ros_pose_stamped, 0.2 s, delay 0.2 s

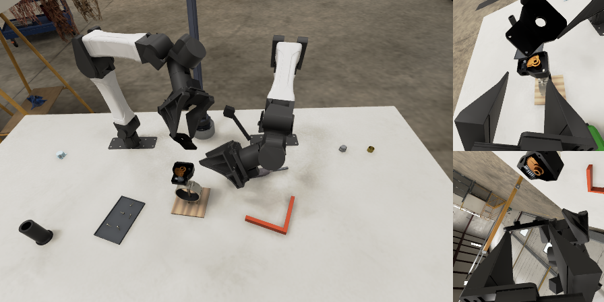R 303 -5 282, 85 24 -47, -51 62 -59, 58. L 349 58 237, 9 -89 -44, -85 17 -50, 58. Camera 752 130 717, -66 -3 -75, 0 100 -3
right_pose: {position: {x: 0.3033, y: -0.0052, z: 0.2825}, orientation: {x: -0.418, y: 0.749, z: -0.117, w: 0.500}}
right_gripper: {position: 0.0580}
left_pose: {position: {x: 0.3487, y: 0.0580, z: 0.2366}, orientation: {x: 0.433, y: -0.730, z: 0.478, w: 0.225}}
left_gripper: {position: 0.0584}

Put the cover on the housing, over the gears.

right_pose: {position: {x: 0.3108, y: -0.0087, z: 0.2701}, orientation: {x: -0.303, y: 0.807, z: -0.093, w: 0.499}}
right_gripper: {position: 0.0534}
left_pose: {position: {x: 0.3535, y: 0.0471, z: 0.2033}, orientation: {x: 0.454, y: -0.692, z: 0.454, w: 0.329}}
